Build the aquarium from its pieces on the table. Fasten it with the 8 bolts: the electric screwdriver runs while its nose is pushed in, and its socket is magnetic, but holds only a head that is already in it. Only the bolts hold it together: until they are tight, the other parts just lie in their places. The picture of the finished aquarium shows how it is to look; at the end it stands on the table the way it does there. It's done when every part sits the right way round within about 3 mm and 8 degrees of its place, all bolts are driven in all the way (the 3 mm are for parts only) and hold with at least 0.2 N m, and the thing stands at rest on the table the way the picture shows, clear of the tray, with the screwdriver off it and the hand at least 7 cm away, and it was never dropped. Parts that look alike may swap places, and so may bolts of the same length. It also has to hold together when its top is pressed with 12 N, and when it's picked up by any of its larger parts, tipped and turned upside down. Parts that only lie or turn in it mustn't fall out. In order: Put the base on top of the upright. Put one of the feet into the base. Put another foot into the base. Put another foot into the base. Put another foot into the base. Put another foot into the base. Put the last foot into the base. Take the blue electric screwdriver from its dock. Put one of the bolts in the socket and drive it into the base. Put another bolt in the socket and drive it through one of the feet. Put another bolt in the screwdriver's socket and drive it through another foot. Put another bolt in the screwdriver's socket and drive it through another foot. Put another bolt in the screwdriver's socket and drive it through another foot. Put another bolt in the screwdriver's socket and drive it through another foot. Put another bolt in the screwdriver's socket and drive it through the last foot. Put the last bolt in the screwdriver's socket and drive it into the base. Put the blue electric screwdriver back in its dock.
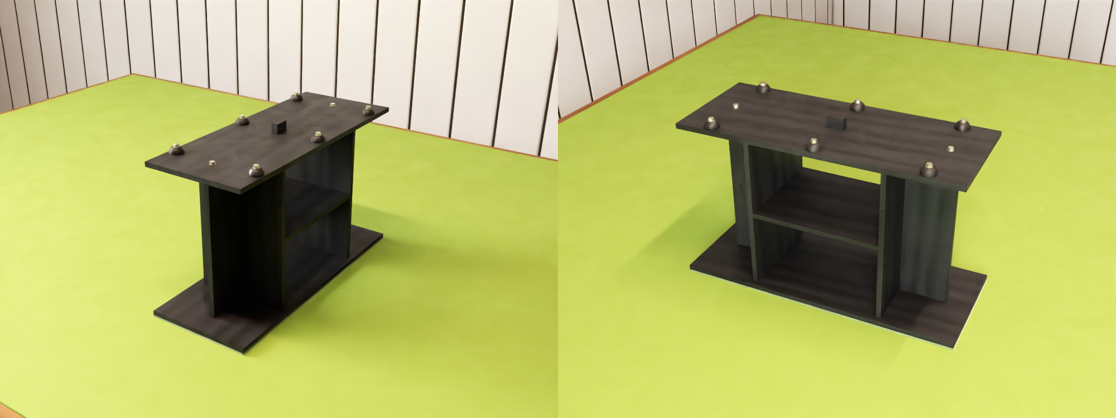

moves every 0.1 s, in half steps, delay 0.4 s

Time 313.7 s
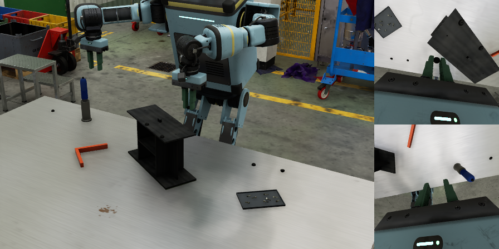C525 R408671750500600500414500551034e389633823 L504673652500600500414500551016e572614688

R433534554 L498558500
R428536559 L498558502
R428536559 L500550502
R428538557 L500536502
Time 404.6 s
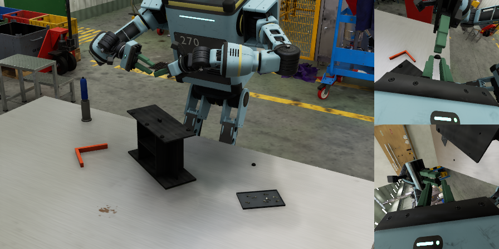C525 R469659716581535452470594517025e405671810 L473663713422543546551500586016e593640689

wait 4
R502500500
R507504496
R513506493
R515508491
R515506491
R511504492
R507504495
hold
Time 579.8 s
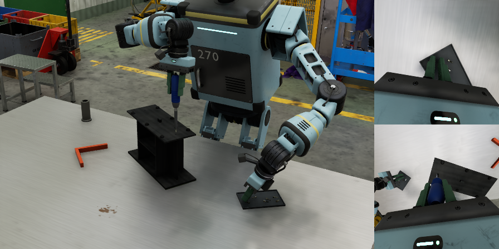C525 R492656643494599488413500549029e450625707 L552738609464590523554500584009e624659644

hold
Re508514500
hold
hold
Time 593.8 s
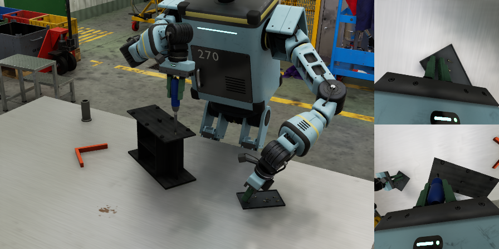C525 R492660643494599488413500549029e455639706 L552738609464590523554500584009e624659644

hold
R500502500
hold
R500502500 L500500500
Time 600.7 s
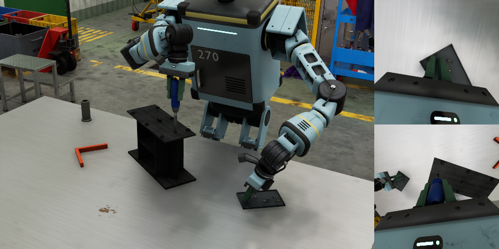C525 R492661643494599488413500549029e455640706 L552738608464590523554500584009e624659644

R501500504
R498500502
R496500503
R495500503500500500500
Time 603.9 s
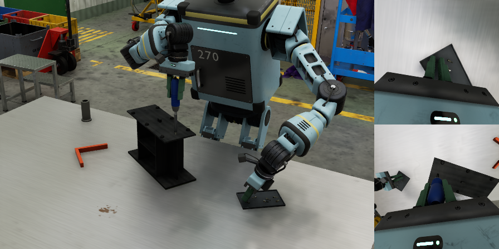C525 R492660643494599488413500549029e455640706 L552738608464590523554500584009e624659644

R500494500
R500496502
R500496502
R500496500
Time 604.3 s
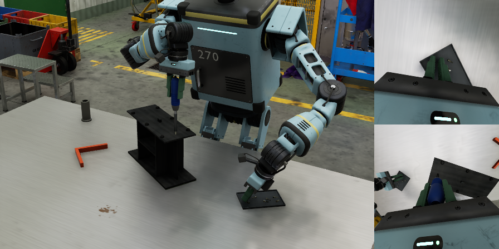C525 R492659643494599488413500549029e455639706 L552738608464590523554500584009e624659644

hold
hold
hold
Re496492503
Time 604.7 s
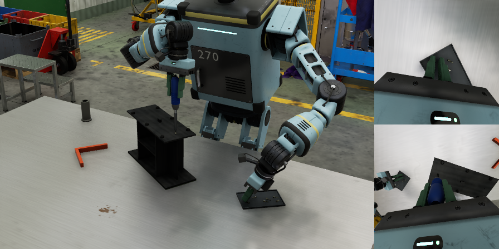C525 R492658643493599488413500549029e455639706 L552738608464590523554500584009e624659644

hold
R500500500
hold
R500500500
R502500500
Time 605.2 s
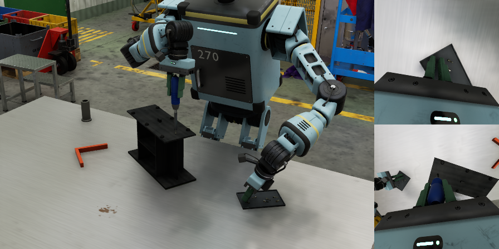C525 R492658643493599488413500549029e455638706 L552738608464590523554500584009e624659644

hold
R502502498
hold
hold
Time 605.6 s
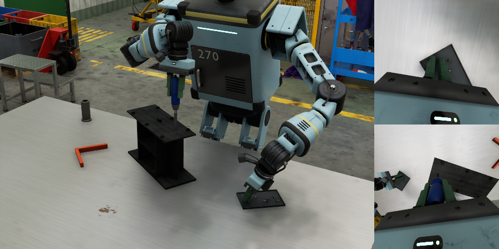C525 R492658643493599488413500549029e455638706 L552738608464590523554500584009e624659644

R500502500
hold
hold
hold
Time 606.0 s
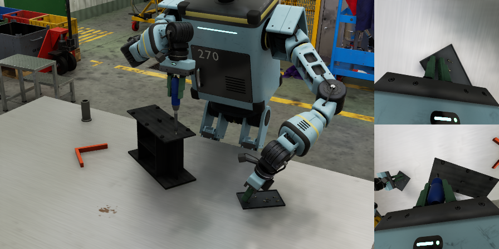C525 R492659643493599488413500549029e455638706 L552738608464590523554500584009e624659644

R500500500
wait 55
R498500502
hold
R497500505
hold
hold
R500500500
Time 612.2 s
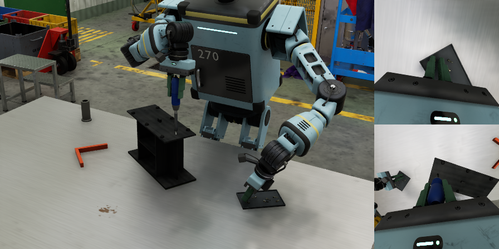C525 R492659643494599488413500549029e454638706 L552738608464590523554500584009e624659644

R502500498
hold
R502500500
hold
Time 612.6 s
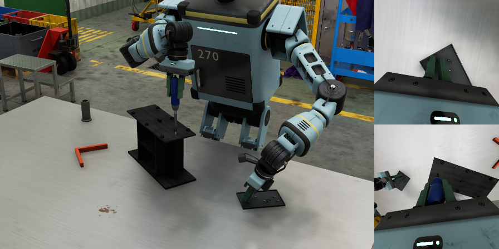C525 R492659644494599488413500549029e454639706 L552738608464590523554500584009e624659644

R500500500
hold
hold
hold
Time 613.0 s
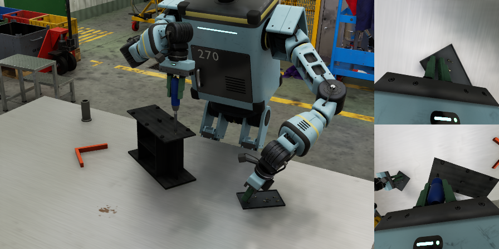C525 R492660643493599488413500549029e455639706 L552738608464590523554500584009e624659644

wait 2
R500500500
hold
R500502500
hold
R500502500
hold
R500502500
hold
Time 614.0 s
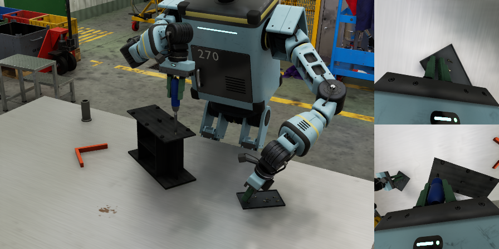C525 R492660643493599488413500549029e454639706 L552738608464590523554500584009e624659644

R500502500
hold
R500502500
hold
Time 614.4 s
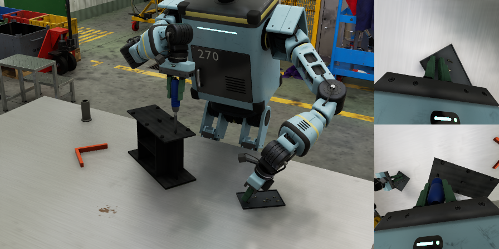C525 R492661643494599488413500549029e454639706 L552738608464590523554500584009e624659644

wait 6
Re504510499
hold
hold
hold
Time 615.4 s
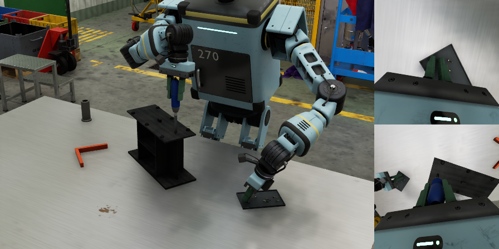C525 R492661643493599488413500549029e454639706 L552738609464590523554500584009e624659644

hold
R500506500
R500508500
R500508500
R500508500
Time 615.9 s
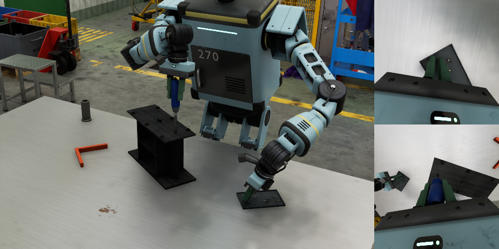C525 R492661643493599488413500549029e455641706 L552738608464590523554500584009e624659644

hold
hold
hold
hold
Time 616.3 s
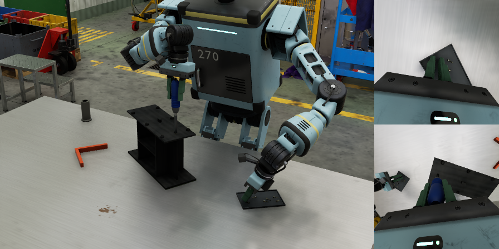C525 R492661643493599488413500549029e455641706 L552738609464590523554500584009e624659644

hold
R500508500
hold
R500508498
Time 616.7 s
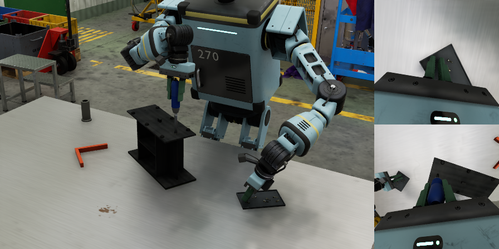C525 R492662643493599488413500549029e455641706 L552738609464590523554500584009e624659644

R500508498
hold
R500508500
hold
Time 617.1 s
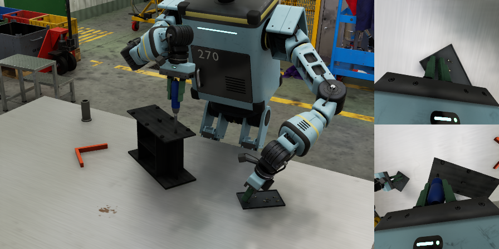C525 R492662644493599488413500549029e455641706 L552738609464590523554500584009e624659644

R500508498
R500510498
hold
hold
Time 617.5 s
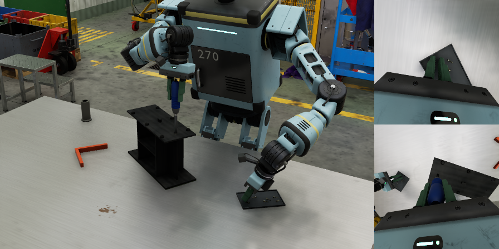C525 R492662644493599488413500549029e455641706 L552738609464590523554500584009e624659644

hold
hold
hold
R500510500
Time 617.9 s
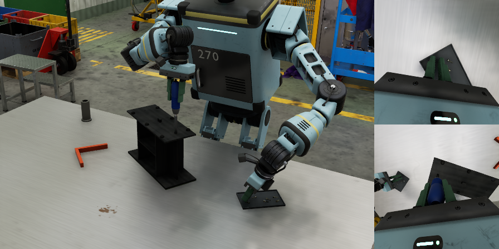C525 R492662643493599488413500549029e455642706 L552738609464590523554500584009e624659644

hold
hold
hold
hold
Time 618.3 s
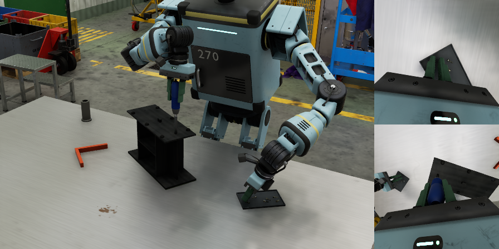C525 R492663644493599488413500549029e455642706 L552738609464590523554500584009e624659644

hold
R500510498
hold
hold
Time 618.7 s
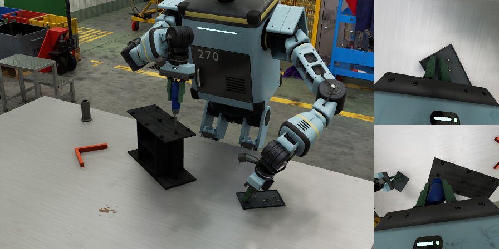C525 R492663644493599488413500549029e455642706 L552738609464590523554500584009e624659644

hold
hold
hold
hold
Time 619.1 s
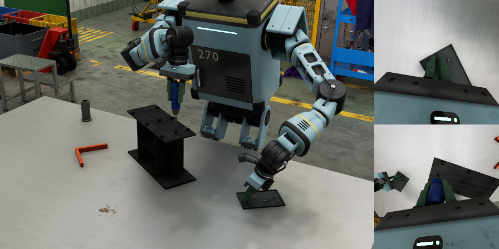C525 R492663643493599488413500549029e455642706 L552738609464590523554500584009e624659644

R500510500
hold
hold
hold
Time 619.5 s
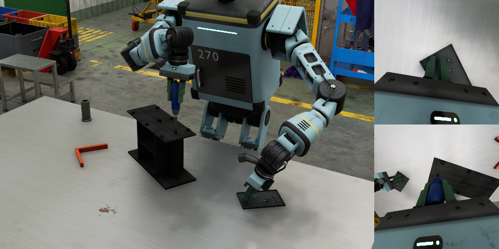C525 R492663643493599488413500549029e455642706 L552738609464590523554500584009e624659644

hold
R500510498
hold
hold
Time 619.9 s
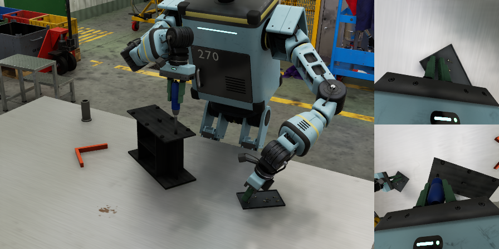C525 R492663644493599488413500549029e455642707 L552738609464590523554500584009e624659644

hold
hold
hold
hold
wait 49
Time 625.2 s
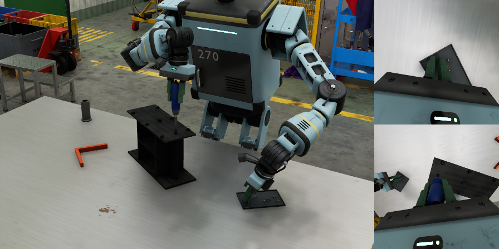C525 R492663643493599488413500549029e455642706 L552738609464590523554500584009e624659644

hold
hold
hold
hold
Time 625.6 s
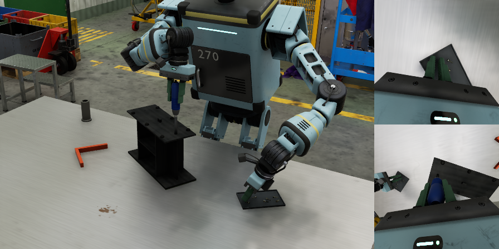C525 R492663643493599488413500549029e455642706 L552738609464590523554500584009e624659644

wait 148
L500502498
L500504498
L500506498
L500506498
L500506498
L502506498
L502506498
L500506498
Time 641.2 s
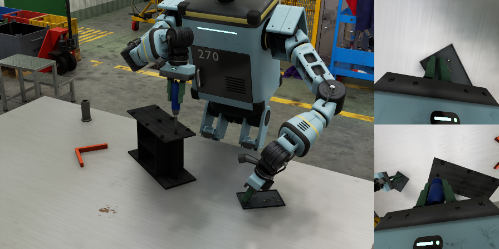C525 R492663643493599488413500549029e455642706 L552738608464590523554500584009e624659644

hold
L500504498
L500506498
L500500500
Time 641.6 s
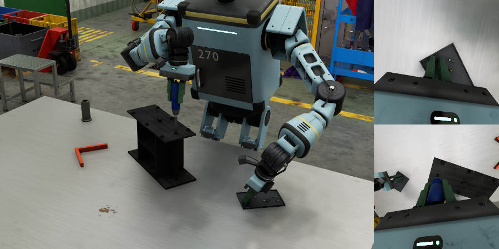C525 R492663643493599488413500549029e455642706 L552739608464590523554500584009e623660644

hold
hold
hold
hold
hold
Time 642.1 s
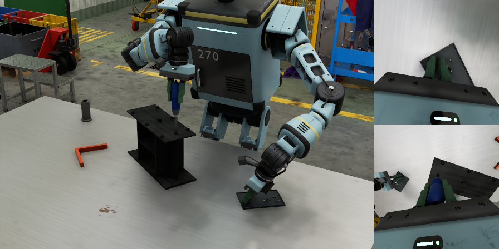C525 R492663644493599488413500549029e455642707 L552740608464590523554500584009e623660644

L500502498500500500497
hold
L500500500500500500497
L500500500
hold
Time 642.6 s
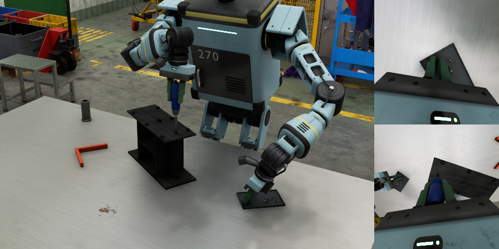C525 R492663643493599488413500549029e455642706 L552740608464590523554500584003e623660644

hold
hold
L500502498500500500504
hold
hold
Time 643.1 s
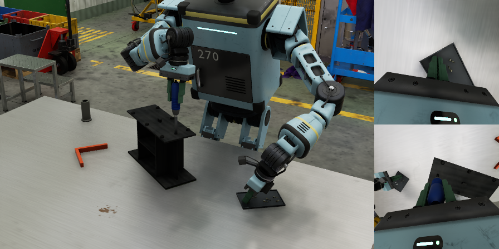C525 R492663643493599488413500549029e455642706 L552740608464590523554500584002e623660644

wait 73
L500492500
L500472500
L497446505497508496500
L489426515494522491500
L478420525486540482500
L472430534479558476500
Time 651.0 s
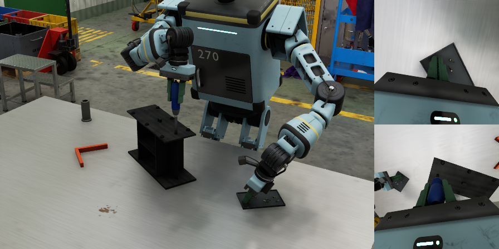C525 R492663643493599488413500549029e455642706 L552739608464590523554500584002e623660644

L467440537473568475500e460462475
L462440536467572478500
L462438534464572483500
L460438535463572487500
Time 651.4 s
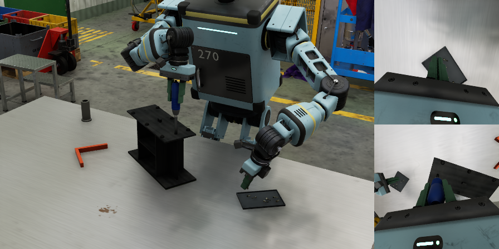C525 R492663643493599488413500549029e455642707 L549723612477595522570501571002e623652641

L460440533462570493500
L456440533461572500500
L452442534462570504500e486468493
L448446537463570509500
